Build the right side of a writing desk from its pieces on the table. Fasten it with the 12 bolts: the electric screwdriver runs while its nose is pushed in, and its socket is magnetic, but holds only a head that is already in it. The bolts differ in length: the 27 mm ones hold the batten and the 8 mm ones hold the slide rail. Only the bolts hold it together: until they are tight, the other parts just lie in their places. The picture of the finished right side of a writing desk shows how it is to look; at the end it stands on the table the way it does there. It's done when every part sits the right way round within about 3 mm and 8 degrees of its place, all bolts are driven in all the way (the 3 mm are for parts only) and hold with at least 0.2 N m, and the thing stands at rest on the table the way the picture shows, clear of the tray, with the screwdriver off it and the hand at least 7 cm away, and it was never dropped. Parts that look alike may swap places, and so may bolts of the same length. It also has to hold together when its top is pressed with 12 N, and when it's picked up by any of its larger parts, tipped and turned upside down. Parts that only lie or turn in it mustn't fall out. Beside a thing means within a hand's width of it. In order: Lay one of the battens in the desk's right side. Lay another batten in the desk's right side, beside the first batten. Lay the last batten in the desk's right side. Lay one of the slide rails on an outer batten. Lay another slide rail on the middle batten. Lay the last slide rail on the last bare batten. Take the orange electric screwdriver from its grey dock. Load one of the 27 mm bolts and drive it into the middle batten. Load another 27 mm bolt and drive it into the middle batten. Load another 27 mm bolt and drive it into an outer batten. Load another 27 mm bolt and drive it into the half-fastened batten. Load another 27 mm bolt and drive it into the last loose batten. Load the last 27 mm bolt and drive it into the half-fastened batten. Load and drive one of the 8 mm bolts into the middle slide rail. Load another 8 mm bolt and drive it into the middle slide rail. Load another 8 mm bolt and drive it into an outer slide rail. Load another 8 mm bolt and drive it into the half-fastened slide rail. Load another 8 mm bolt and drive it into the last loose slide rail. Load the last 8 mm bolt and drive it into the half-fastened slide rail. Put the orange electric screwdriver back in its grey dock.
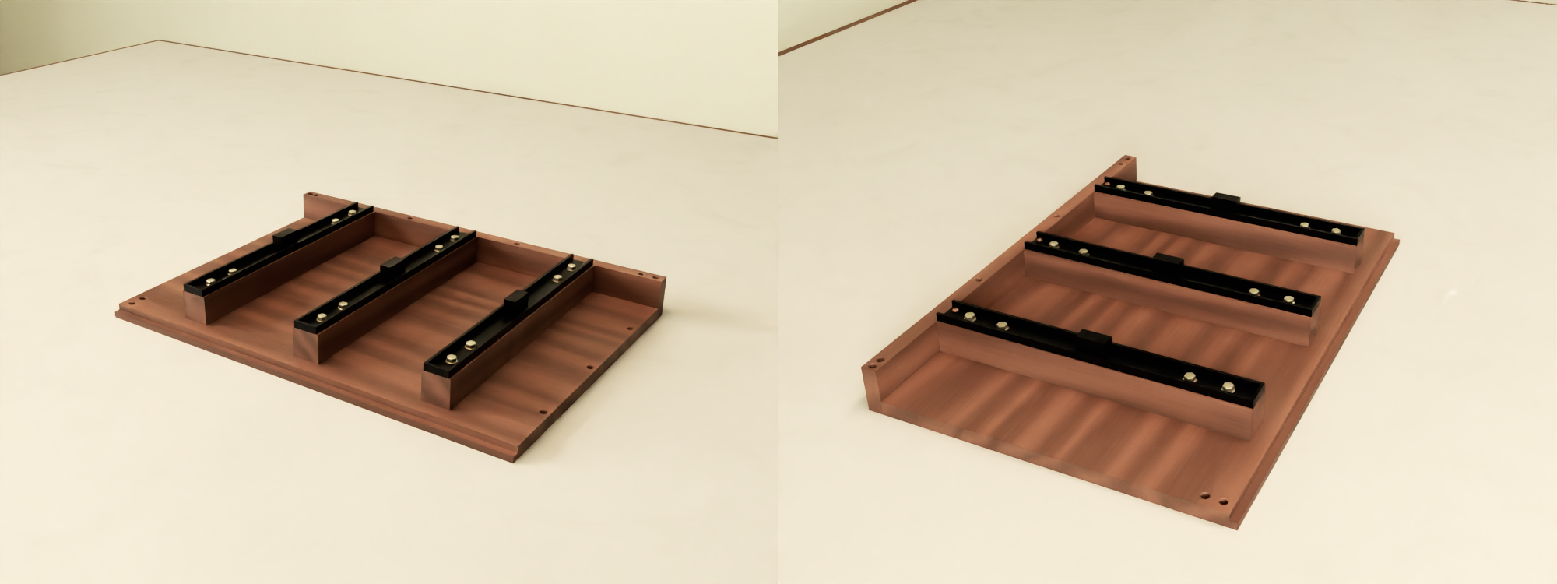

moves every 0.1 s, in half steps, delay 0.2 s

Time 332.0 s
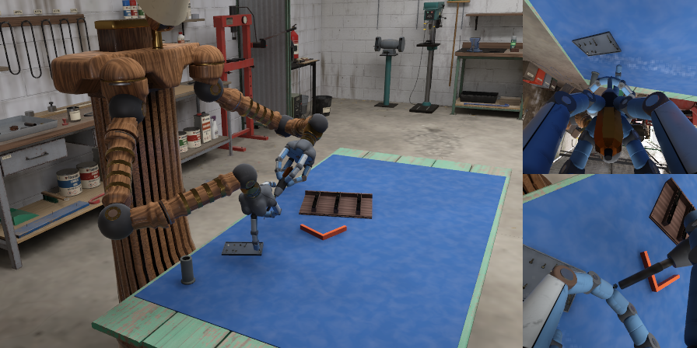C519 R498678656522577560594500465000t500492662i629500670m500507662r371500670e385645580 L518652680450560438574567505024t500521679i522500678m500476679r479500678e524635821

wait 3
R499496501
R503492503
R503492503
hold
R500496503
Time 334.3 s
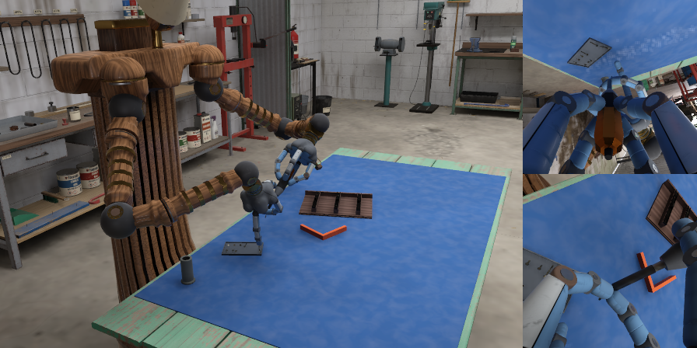C519 R499676657522577560594500465000t500492662i616500677m500507662r384500677e387644579 L518652680449561439585543470024t500521679i522500678m500476679r479499678e523637818

Rt500504497i503500499m501494495r497500499 L499496501477530472500
Rm501493495 L499496499470538462500
Ri500499500m501493494r499500500 L499498499468540459500e498510486
R497498500t500503498i501500500m501495496 L497496500466540460500
Rt500504497m501494495r499500499 L497496500468540462500
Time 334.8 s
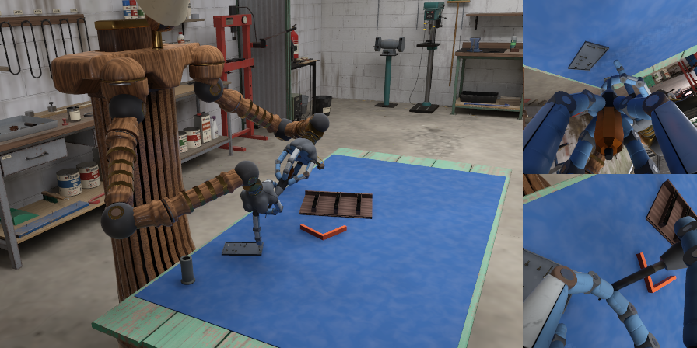C519 R499676657522577560594500465000t500492662i619500676m500507662r381500676e388644579 L518652680449561440585524452024t500521679i522500678m500476679r479500678e523638818

R499498501 L497498500470538462500e502506487
Rt500503498i502500499m501494496r497500498 L497498500479528471500
Rt500504497m501494495r498500499 L497498500r531501480
Ri500500499m501493494r499500500 L497498500499502499500
Ri498500500m501492494r502500501
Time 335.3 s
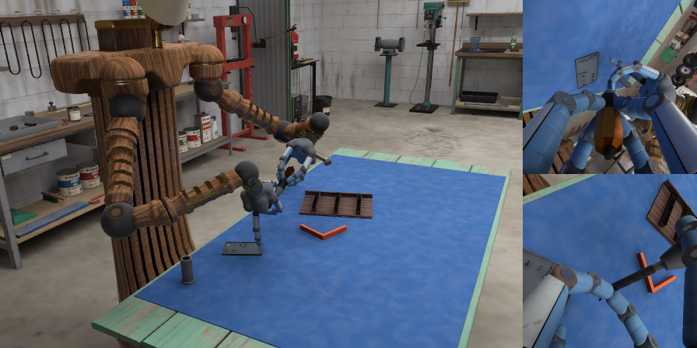C519 R499676657522577560594500465000t500492662i620500675m499507662r380500675e388644579 L518652680449562440566485427024t500521679i522500678m500476679r479499678e522641816

Rt500505497i496500501r504500502
Ri497500502r504500502
Rt500504497m502494495
Rt500502498i503500499m502495496r498500499
R497498500r496500498
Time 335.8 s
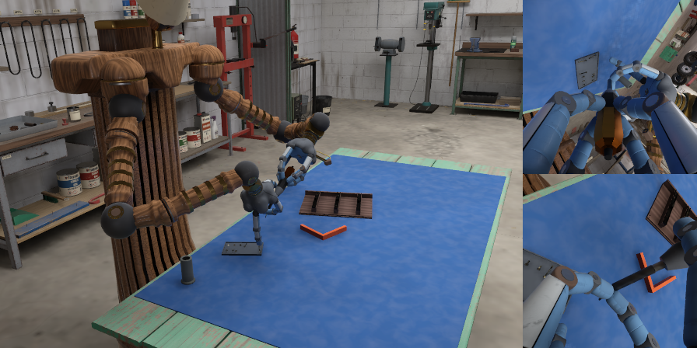C519 R499676657522577560594500465000t500493663i618500676m499507663r382500676e388644579 L518652680449562441566484426024t500521679i522500678m500476679r479500678e522641815

R497500500i505500497m502496496r495500498
R497500500t500502499i506500497m502497497r494500497
R496502496t500501499i507500496r494500496
R493508493i507500496r493500496
R489514485i507500496m500497498r493500496
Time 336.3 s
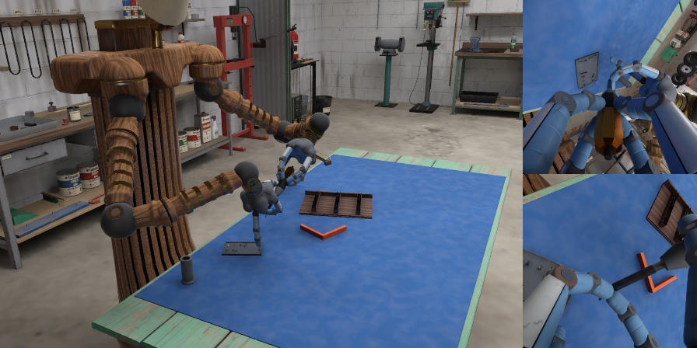C519 R499676657522577560594500465000t500493663i624500673m500507663r377500673e387644579 L518652680449562441566484426024t500521679i522500678m500476679r479500678e522641815

R487520480i506500496r493500496
R484522480i505500497r495500497
R485520481i504500497m499498498r496500497
R489512488i504500497m499499499r497500498
R494506497i503500498r497500498
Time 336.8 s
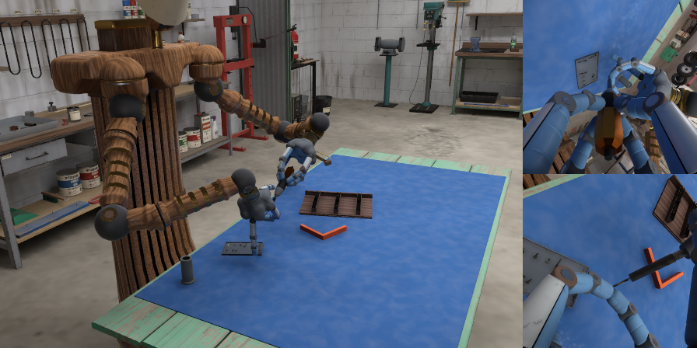C519 R496682652523577560594500465000t500493662i633500668m501506662r367500668e382646580 L518652680449562441566484426024t500521679i522500678m500476679r479500678e522641815

hold
Ri502500499r499500499
Rr499500499
hold
hold
hold
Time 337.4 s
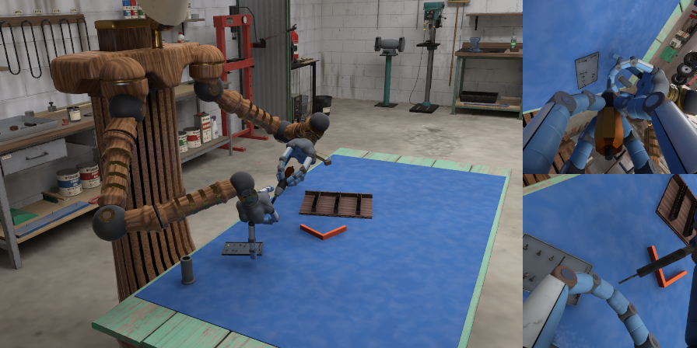C519 R495683651522577560594500465000t500493662i637500665m500506662r364500665e380646581 L518652680449562441566484426024t500521679i522500678m500476679r479500678e522641815

hold
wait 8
Lt500474484
R494496497t500500499i501500499m499500500r499500499 L501494504
R485492489t500496500i503500497m500504500r496500497 L512486510
R477488481495492494500t500496501i507500494m500505501r493500495 L525476521504496504500
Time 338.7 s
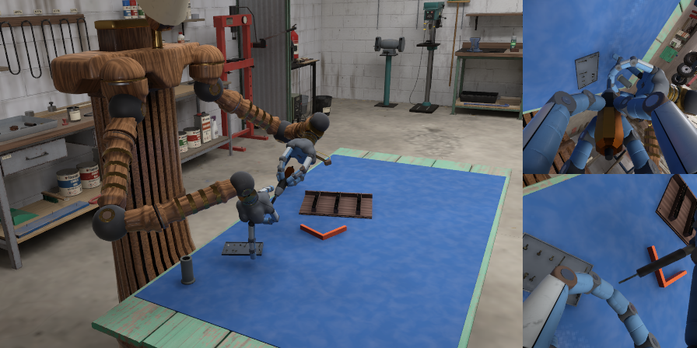C519 R495683651522577560594500465000t500493662i638500664m500507662r363500664e380646581 L518652680449562441566484426025t500521679i522500678m500476679r479500678e522641815

R473490476485470481500t500496501i508500494m500505501r493500494 L537464537517484509500e520458522
R475494479477452469500e495468477 L543462550529472514500
R488498492472442463500 L537472555543460520500
R497502503469436463500m500501500 L529486555550450525500
R500506508470432465500 L526494552550444522500e520428533
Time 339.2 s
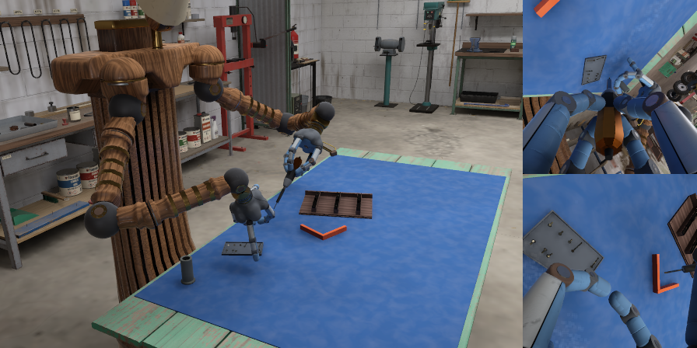C519 R490681646521581555598480492005t500488663i645500658m500512663r355500658e376642578 L528645689453568444577502437025t500521679i522500678m500476679r479500678e526632821

R500504508472432466500i502500498e536464477 L525496551549442520500
R500504506472430466500 L521496549547440519500
R500504506472430469500 L519494547546438517500
R500504506473430473500i503500497 L521494546543436514500e512426519
R498504504474428475500 L521494546541434512500
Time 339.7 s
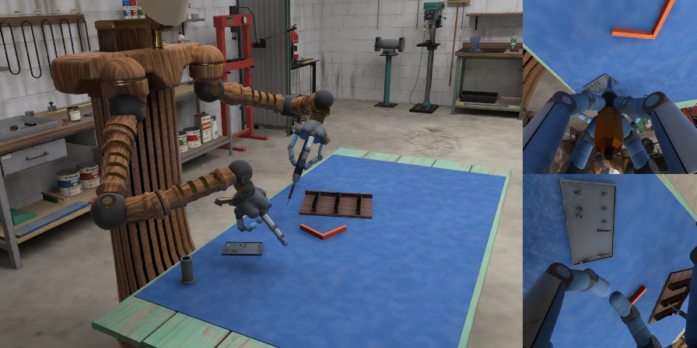C519 R490683647517588545573458554006t500488663i644500659m500513663r354500658e384633572 L534645702464582455593535489024t500521679i522500678m500477679r479500678e530613830

R498506504474426475500 L521494546539434510500e508428514
R498506504475426476500 L521494546537432507500r531500480
R498504504477424481500e549452488 L523496549535430506500
R500504506478424482500 L525496551532428503500
R500504506478424485500 L523494549530428500500t501474484e500436508
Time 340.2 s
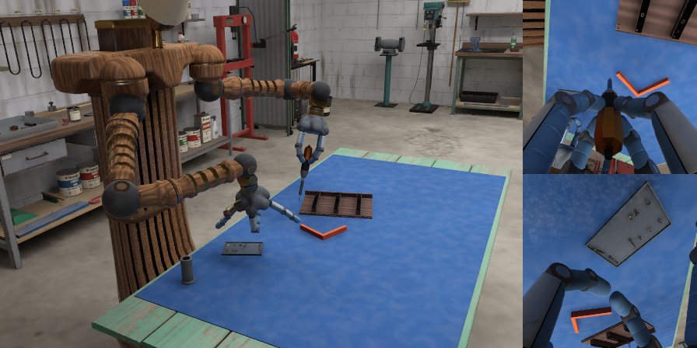C519 R490685648512594531499469595006t500488663i644500660m500513663r354500658e395622568 L542645717480594472567534566024t500521679i522500678m500476679r479500678e531593837

R500504506478424485500 L521496549527426497500t501474484
R498504504479422486500 L519496550526426495500t501474484
R497506506481422491500 L518502549523428492500t501474484e497454503
R498506504480422494500e559450505 L517518542519434491500t501474484
R498506504482422495500 L513530532514450492500t501474484
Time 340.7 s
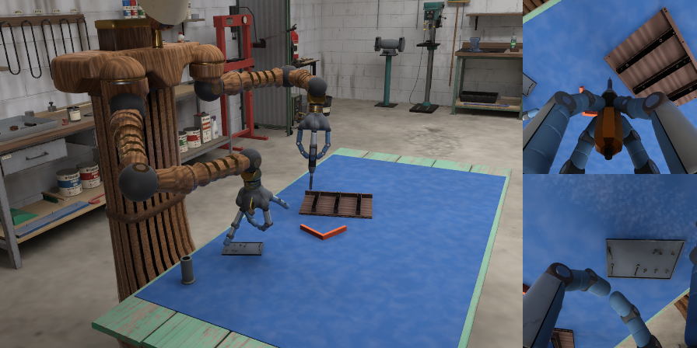C519 R490687649507598517430492571006t500488663i644500660m500513663r354500658e408609566 L550645732495599490505510599024t500521679i522500678m500476679r479500678e529578841

R500506503483420496500 L505532517507474496500t501474484
R498516504484422501500 L497530506501492499500t501474484
R500528503486432502500 Lt501474484
R499540501490448501500 Lt501474484
R497538500496472501500 Lt501474484
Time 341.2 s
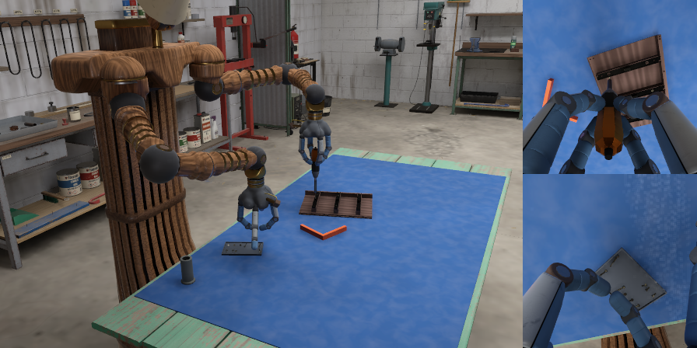C519 R491690650502600505400501509006t500488663i644500660m500513663r354500658e424597569 L553653738501600498474502597024t500521679i522500678m500476679r479500678e529575841

R496526501 L496496498t501474484
R497512500 Lt501474484
R497502500500500497500 Lt501474484
Lt501474484
Lt501474484
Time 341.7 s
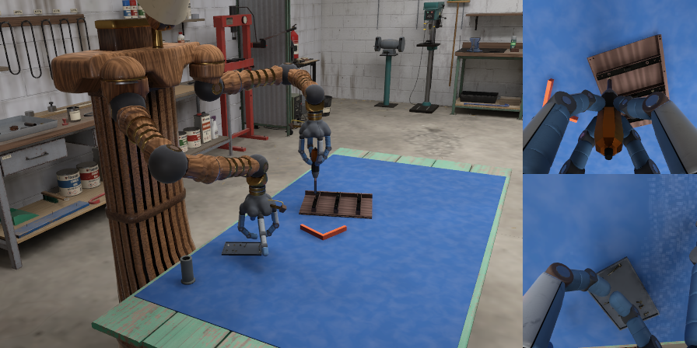C519 R491698650499600500401499484006t500488663i644500660m500513663r354500658e429598572 L553653738502600498475502597024t500521679i522500678m500476679r479500678e529575841

Lt501474484
Lt501474484
Lt501474484m500538475
Lt501474484
Lt501474484
Lt501474484
Lt501474484
Lt501474484
Lt501474484
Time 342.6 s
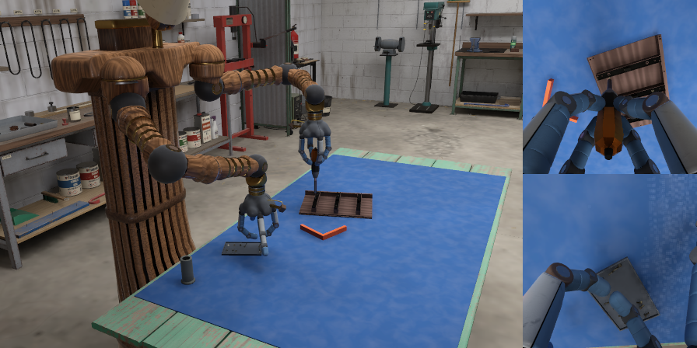C519 R490698650500600500401500484006t500488663i644500660m500513663r354500658e429598571 L553653738501600498475503597024t500521679i522500678m500476679r479500678e529575841

Lt501474484
Lt501474484
Lt501474484
Lt501474484
L496504498t501474484
L496518498t501474484
L497522497t501474484
L497520497t501474484
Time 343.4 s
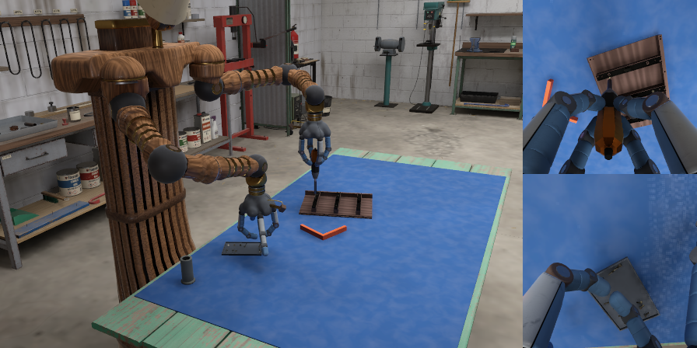C519 R490698650500600500401500484006t500488663i644500660m500513663r354500658e429598571 L552655738501600498475502597024t500521679i522500678m500476679r479500678e529575841

L497512497t501474484
Lt501474484
Lt501474484
Lt501474484
L497496500t501474484
Lt501474484
